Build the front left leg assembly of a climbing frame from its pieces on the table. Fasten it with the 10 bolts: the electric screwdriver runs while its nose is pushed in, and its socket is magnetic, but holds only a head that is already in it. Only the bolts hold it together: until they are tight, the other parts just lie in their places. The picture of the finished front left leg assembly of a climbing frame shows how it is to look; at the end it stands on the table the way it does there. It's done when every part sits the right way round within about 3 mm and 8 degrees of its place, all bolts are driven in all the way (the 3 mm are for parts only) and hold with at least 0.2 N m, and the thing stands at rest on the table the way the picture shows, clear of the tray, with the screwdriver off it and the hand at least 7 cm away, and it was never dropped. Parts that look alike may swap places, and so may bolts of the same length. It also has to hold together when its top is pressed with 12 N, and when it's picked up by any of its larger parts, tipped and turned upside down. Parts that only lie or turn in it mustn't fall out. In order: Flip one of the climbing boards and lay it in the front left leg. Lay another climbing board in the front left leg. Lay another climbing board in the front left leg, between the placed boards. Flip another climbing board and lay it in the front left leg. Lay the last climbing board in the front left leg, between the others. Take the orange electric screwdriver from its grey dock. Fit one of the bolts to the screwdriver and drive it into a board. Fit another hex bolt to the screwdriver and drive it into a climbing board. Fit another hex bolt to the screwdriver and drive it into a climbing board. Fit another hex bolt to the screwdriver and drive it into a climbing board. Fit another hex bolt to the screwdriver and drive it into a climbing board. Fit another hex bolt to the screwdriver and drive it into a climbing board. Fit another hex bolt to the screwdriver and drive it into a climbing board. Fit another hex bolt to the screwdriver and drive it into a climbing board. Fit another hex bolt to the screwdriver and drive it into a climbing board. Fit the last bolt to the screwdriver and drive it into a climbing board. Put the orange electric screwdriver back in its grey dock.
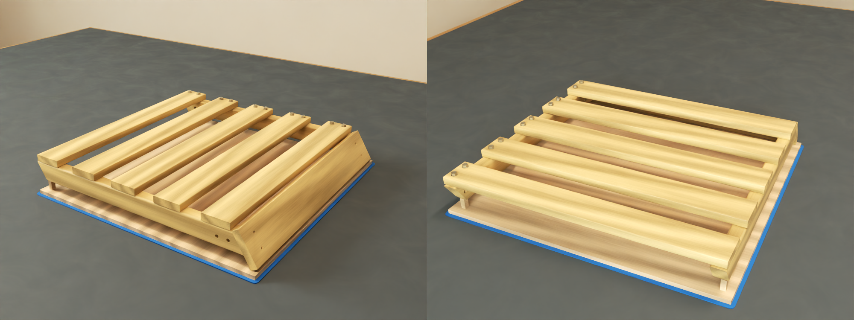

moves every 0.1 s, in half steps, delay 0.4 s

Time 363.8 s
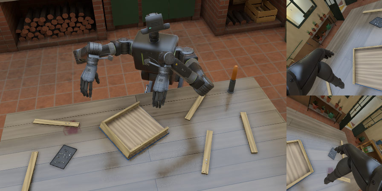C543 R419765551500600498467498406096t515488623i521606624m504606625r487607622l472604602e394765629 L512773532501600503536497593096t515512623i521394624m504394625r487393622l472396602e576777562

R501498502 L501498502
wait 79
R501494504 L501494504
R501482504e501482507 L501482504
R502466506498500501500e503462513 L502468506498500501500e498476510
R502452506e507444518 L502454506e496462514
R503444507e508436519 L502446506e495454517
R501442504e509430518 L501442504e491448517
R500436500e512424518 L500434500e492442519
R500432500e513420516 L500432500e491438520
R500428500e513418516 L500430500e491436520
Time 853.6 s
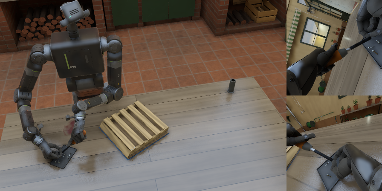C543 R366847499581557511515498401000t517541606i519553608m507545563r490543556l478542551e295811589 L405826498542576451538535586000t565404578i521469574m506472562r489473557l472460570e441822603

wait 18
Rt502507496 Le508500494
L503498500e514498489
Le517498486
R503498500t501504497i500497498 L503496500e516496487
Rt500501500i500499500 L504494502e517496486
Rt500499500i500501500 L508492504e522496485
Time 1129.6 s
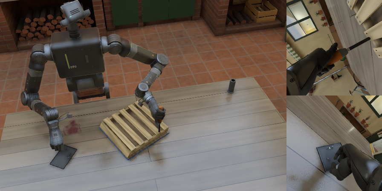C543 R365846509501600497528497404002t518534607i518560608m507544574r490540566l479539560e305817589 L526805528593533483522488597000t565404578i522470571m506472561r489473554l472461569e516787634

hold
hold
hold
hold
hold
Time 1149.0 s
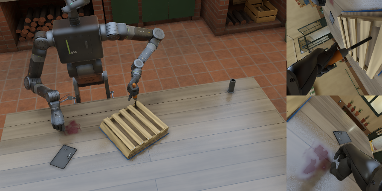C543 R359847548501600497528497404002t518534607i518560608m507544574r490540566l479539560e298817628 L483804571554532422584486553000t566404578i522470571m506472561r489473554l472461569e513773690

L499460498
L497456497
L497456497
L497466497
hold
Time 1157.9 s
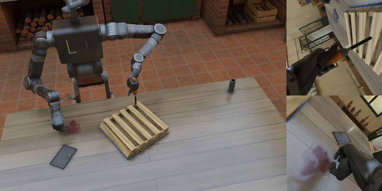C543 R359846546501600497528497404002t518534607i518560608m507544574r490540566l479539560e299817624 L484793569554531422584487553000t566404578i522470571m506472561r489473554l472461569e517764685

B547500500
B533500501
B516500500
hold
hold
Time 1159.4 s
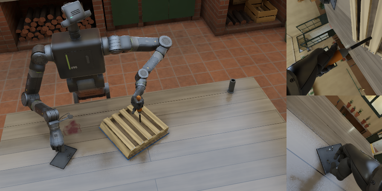C543 R366847508501600498529497404002t518534607i518560608m507544574r490540566l479539560e305817588 L491793531554532422584487553000t566404578i522470571m506472561r489473554l472461569e523764650

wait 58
R499500498500502500500 L496496495
R503504500500508500500 L489494486501496502500
R505510503500514500500 L481490477501494502500
R505512503500514500500 L478486469503492500500e513508443
R504512502500512500500 L479486468503492500500
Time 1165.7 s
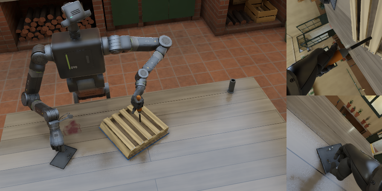C543 R366847508501600497529497404002t518534607i518560608m507544574r490540566l479539560e305817588 L491793531554532422584487553000t566404578i522470571m506472561r489473554l472461569e523764650

R503512500502512499500 L478488466501492502500
R503512500502512499500 L477488468501492502500
R503510500500510500500 L471484457501490502500e467598437
R501512502500506500500 L460480440501484502500
R500512500500504500500 L446478426501480502500
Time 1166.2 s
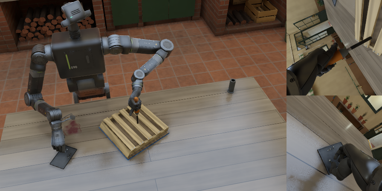C543 R367849509501600497519497402002t518534607i518560608m507544574r490540566l479539560e309819590 L487791526558533426581486557000t566404578i522470571m506472561r489473554l472461569e525766640

L441472419502480499500
L440470422502480499500
L443470425500480500500
L450474440497484500500
L463480458497488500500
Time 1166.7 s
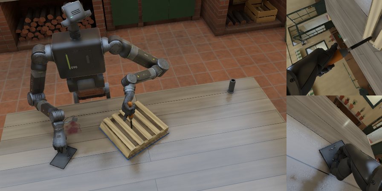C543 R368852510501600498512498401002t518534607i518560608m507544574r490540566l479539560e313821592 L479788514567534434573487567000t566404578i522470571m506472561r489473554l472461569e515791618

L477486475500492500500
Ri500500501 L490492490500496500500
hold
hold
hold
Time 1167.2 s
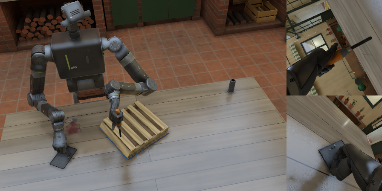C543 R368852510501600498512498401002t518534607i518559607m507544574r490540566l479539560e313821592 L467782497577532445562486577000t566404578i522470571m506472560r489473554l472461568e495802589

hold
hold
Ri500501500
R500502503
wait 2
R500500500t500501500i500498501
Rt500502499i500498499
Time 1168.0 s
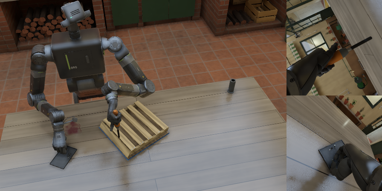C543 R368852510501600498512497401002t518534607i518559608m507544574r490540566l479539560e313821592 L466781496578532446560486579000t566404578i522470571m506472560r489473554l472461568e493802587

Rt500504498i500496498m500500498r500501498l500500498
Rt500506497i501495497m500500497r500500497l501500497
Rm500500497
Rm500500497r500500497l501501497
Rt500502499i500498500m500500497r500500497
Rm500500497r500500497l500500498
Rt500503499i500497500m500500497r500500497l500500498
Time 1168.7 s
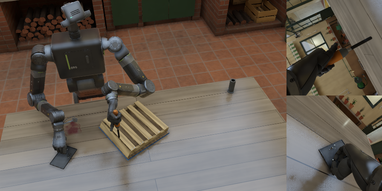C543 R368852510501600498512498401000t518538605i519556606m507544572r490540564l479539558e313821592 L466781496578532446560486579000t566404578i522470571m506472560r489473554l472461568e493802587

Rm500500497l500500498
Rt500502500i500499501m500500497r500501497l500501498
Rt501504499i500498500m500500497l500501498
Rm500501498
Rt501505498i501497499m500501498r499501499l500501499
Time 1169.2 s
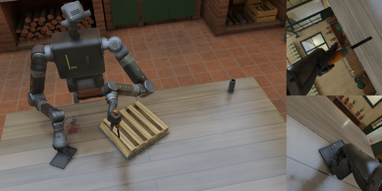C543 R368852510501600498512498401000t518540604i519554605m507544568r491540560l479540554e313821592 L466781496578532446560486579000t566404578i522470571m506472560r489473554l472461568e493802587

Ri501496499
Rr499501499
Rt501505497r500502499
hold
Ri500497499
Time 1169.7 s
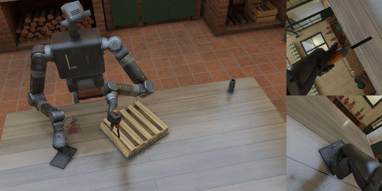C543 R368852510501600498512497401000t518540605i519554606m507545563r490541557l479542551e313821592 L466781496578532446560486579000t566404578i522470571m506472560r489473554l472461568e493802587

hold
hold
Rt501506497e516506513
hold
hold
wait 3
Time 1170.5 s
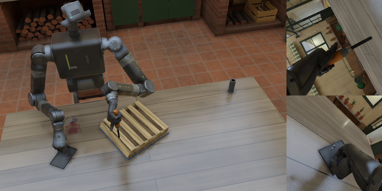C543 R368852510501600498512497401000t518540605i519553606m507545563r490543556l478542551e314821593 L465781496578532446560486579000t566404578i522470571m506472560r489473554l472461568e493802587

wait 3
L500494500
R498500501 L497488500
R498494501502500499500i500497500 L493486501
R499486498501500494500 L482498499500500503500
R498480491502498486500t500503499 L463518499498502507500
R495476484505496468500t501504498i501496498 L440542499497504512500
R493476475508496453500t501505498 L420552500493508521500
R499508508498502514500i501496498 L522480502502498496500
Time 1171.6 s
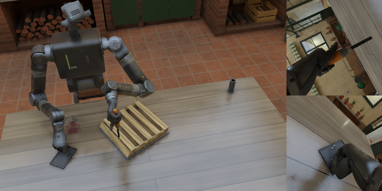C543 R368851510501600498512498401000t518542605i519553606m507545563r490543556l478542551e315821594 L465780496578532446560486579000t566404578i522470571m506472560r489473554l472461568e492801586

hold
hold
hold
Ri500495498
hold
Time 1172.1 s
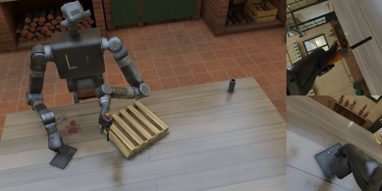C543 R366849507515599501513499401000t518542606i520553607m507545563r490543556l478542551e311820593 L456786495575535444563491577000t566404578i522470571m506472560r489473554l472461568e487806587

hold
Rt501506497
hold
hold
L500496500
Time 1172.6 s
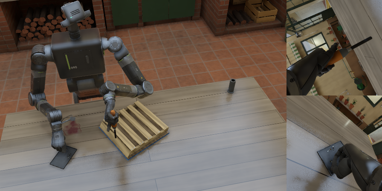C543 R367850509506600499512498401000t518542606i519552607m507545563r490543556l478542551e314821593 L462782496577533445561488578000t566404578i522470571m506472560r489473554l472461568e490803586

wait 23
R500496500
R495484494t500502498i500499499m500500502r500499502l500499501
R487470484498498501500t500496500i500504500m500499504r500498506l501499503
R470454465498498504500t500493501i499507501m499499509r500499506l501498505
R456444445498496504500t500493501m499499506r500499504l500499504
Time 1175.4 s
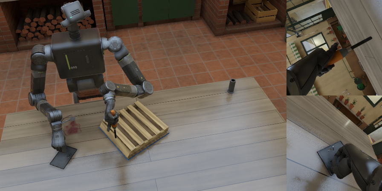C543 R368850509506600499512498401000t518542606i519552607m507545563r490543556l478542551e314821593 L462782496577533445561488578000t566404578i522470571m506472560r489473554l472461568e490803586

R448442432498496504500r500500502
R449448430499496506500m500500502r500500502l500500502
R459458443m500500502r500500502
R473472463500498503500m500500502r500500502l500500502
R487486484m500500502
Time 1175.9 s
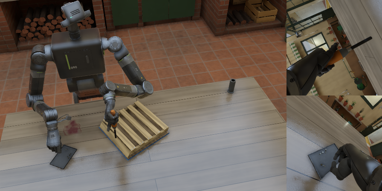C543 R362841502504600498514497401000t518536607i518558608m506543570r490541562l479540556e311819586 L462782496577533445561488578000t566404578i522470571m506472560r489473554l472461568e490803586

Rr500499501l500500501
Rr500499501l501499501
Rr500499501
hold
hold
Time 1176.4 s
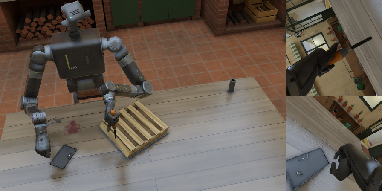C543 R353832490501600498516498401003t518534607i518560608m506543573r490541565l478540558e307814575 L462782495577533445561488578000t566404578i522470571m506472560r489473554l472461568e490803586

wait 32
R507498512500498500500
R514498527500496500500
R526508548500494500500
R536522564500490500500
R539544568500490500500
R536560561500490500500
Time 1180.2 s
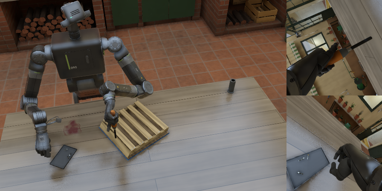C543 R354832491501600498517497401002t518534607i518560608m506543574r490540566l479539559e307814576 L462782495577533445561488578000t566404578i522470571m506472560r489473554l472461568e490803586

R528560547500492500500
R519546533500494500500
R509526518
hold
hold
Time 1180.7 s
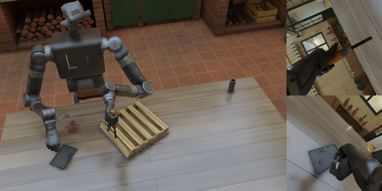C543 R363842506501600498525497403002t518534607i518560608m506543574r490540566l479539559e308818587 L462782496577533445561488578000t566404578i522470571m506472560r489473554l472461568e490803586

hold
hold
hold
hold
hold
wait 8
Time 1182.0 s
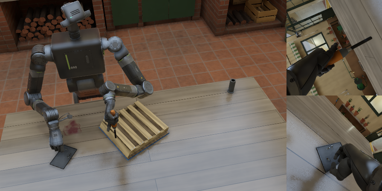C543 R365847509501600498526497404002t518534607i518560608m506543574r490540566l479539559e308819592 L462782496577533445561488578000t566404578i522470571m506472560r489473554l472461568e490803586

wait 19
R501498502500504500500t500505500i501495500
R503498503500514500500
R502498506500528500500i501494500
R503496507500546500500i500495500
R505496509500558500500t500501500
R507496512500564500500t500503499i500498499e567518507
R506496513501566502500t500504499e543508483
R503496510500568503500t500502499i501497498e527500463
R503498507498570501500t500503498i501494497m500500498r500500498l500501498e537500463
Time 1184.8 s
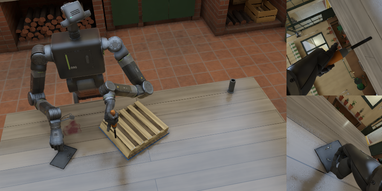C543 R365847510501600498508497400000t518539607i519553608m506543574r490540566l479539559e315821594 L462782496577533445561488578000t566404578i522470571m506472560r489473554l472461568e490803586

R502500506500568500500t501505497i502492496m500500497r500500497l500500497
R503500507500568500500t501505496i501493496m500500497r500500497
R505500509501566502500t501506496m500500497r500500497l501500498
R505500509501564502500t501506497m500500497r500500497l501501498e574496487
R505500506500564500500m500500497r500500497l501501498
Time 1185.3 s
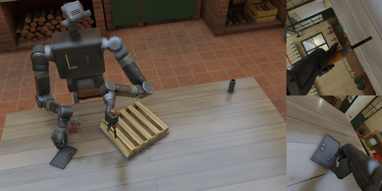C543 R365846514499600497451497413000t517540606i519551608m506543573r490540565l479539559e327824591 L462782496577533445561488578000t566404578i522470571m506472560r489473554l472461568e490803586

R502500506500554500500i501495497m500500497r500500497l500500498e574492500
R502500506501538502500m500500497r500500497l500500498e569492509
R501502507501522502500m500500497l500500498
R500500503r500501498l500501498
R497500500500502500500m500501498
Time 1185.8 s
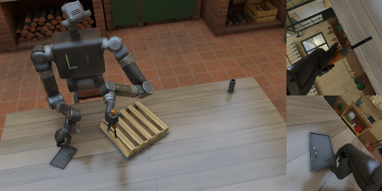C543 R367847518498600498411497455000t517540606i519550607m506543568r490540561l480540555e346824589 L462782496577533445561488578000t566404578i522470571m506472560r489473554l472461568e490803586

R497498500l500501499
Rm500501499r499501499
Rm500501499l500501499
Rr499501499
Rr500502499
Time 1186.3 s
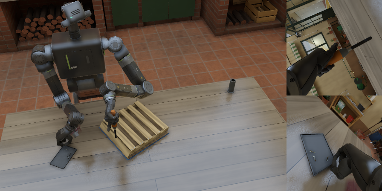C543 R367847519497600499404497473000t517540606i519550607m506544564r491541557l479541552e355823590 L462782496577533445561488578000t566404578i522470571m506472560r489473554l472461568e490803586

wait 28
R499500498
R499504496
R498508491499498498500e491500492
R497516490499496498500
R495518491e481502489
R499516496502498499500
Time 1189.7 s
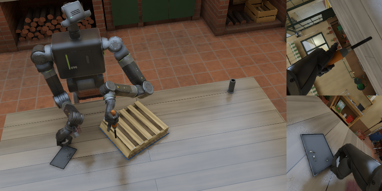C543 R367847519497600499404497473000t517540606i519550607m506545563r490543556l478542551e355823590 L462782496577533445561488578000t566404578i522470571m506472560r489473554l472461568e490803586

R499510496e483500488
hold
R499502496e485500484
R502500493
R501498489e491496479
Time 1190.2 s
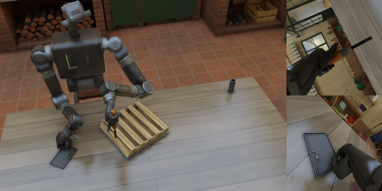C543 R367851516498600499404498471000t517540606i519550607m506545563r490543556l478542551e352823588 L462782496577533445561488578000t566404578i522470571m506472560r489473554l472461568e490803586

R504498486
R503500485e497494480
R504500486
R500498490
R499498493
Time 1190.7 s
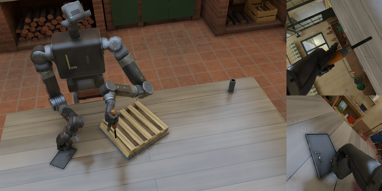C543 R368852514498600499404498471000t517540606i519550607m506545563r490543556l478542551e349822584 L462782496577533445561488578000t566404578i522470571m506472560r489473554l472461568e490803586

R499494498t501505497i501496497m500500501r500500501l500500501
R498486501500498500500t501501499i500501499m500499504r500498503l501499503
R497480503497490500500t500496500i499507500m500497506r500499505l501498507
R496478501497476500500t500494501i499509501m500501508r500498505l500498505
R493482501497460500500m500500508l500499503
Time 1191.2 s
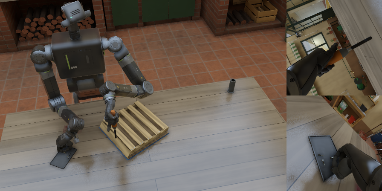C543 R368852511498600499404498471000t517540606i519550607m506545563r490543556l478542551e349821580 L462782495577533445561488578000t566404578i522470571m506472560r489473554l472461568e490803586

R492486496497444500500r500500502l500500502e427506505
R491488495497434500500t500499500r500500502
R491492495496430501500r500500502l500500502
R493496495497432500500r500500502
R493498495498432501500r500500502
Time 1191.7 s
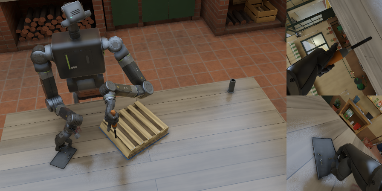C543 R368848511498600497412497452002t517535607i519559608m506544573r490541562l479539557e345822581 L462782495577533445561488578000t566404578i522470571m506472560r489473554l472461568e490803586

R493498495498432501500
R494500492497430503500r500499501
R494500492496432501500
R495500494498436501500
R496500495498444501500
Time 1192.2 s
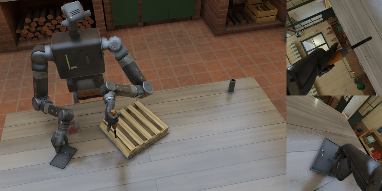C543 R366846508500600495457495410003t517534607i519560608m506543574r490541565l478539559e323822583 L462782496577533445561488578000t566404578i522470571m506472560r489473554l472461568e490803586

R497500497500460500500
R499500498499474498500
hold
hold
hold
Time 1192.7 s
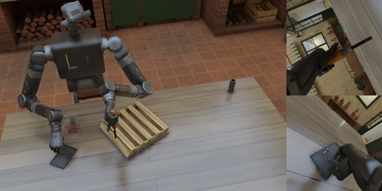C543 R365847505501600493511493401003t517534607i519560608m506543574r490540566l478539559e304814582 L462782496577533445561488578000t566404578i522470571m506472560r489473554l472461568e490803586

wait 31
R500498503500504500500
R500496503501514502500
R500496503501528502500
R503494503501548502500
R502496506501564502500
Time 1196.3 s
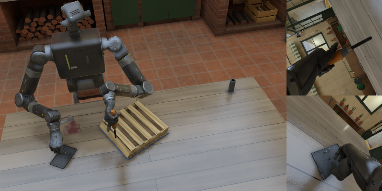C543 R365847505502600493518492402003t517534607i519560608m506543574r490540566l478539559e300812581 L462782496577533445561488578000t566404578i522470571m506472560r489473554l472461568e490803586

R503498507498574501500e589532506
R502500506498576501500
R503500503498572501500
R501500504500564500500
R501500502500550500500
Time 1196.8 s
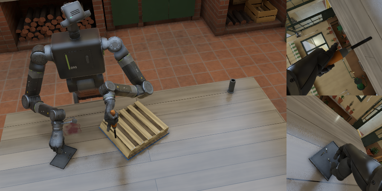C543 R365846506500600494487494401003t517534607i519560608m506543574r490540566l478539559e311818583 L462782496577533445561488578000t566404578i522470571m506472560r489473554l472461568e490803586

R501500502498532501500
hold
hold
hold
hold
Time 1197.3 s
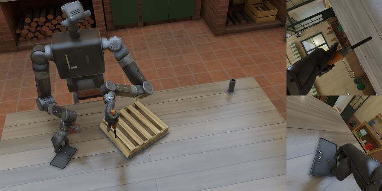C543 R365847508496600494434493425003t517534607i519560608m506543574r490540566l478539559e331823583 L462782496577533445561488578000t566404578i522470571m506472560r489473554l472461568e490803586

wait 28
R500502500500494500500
R500504497500484500500
R502510496501472502500
R505514493501466502500e460496498
R506516495500468500500
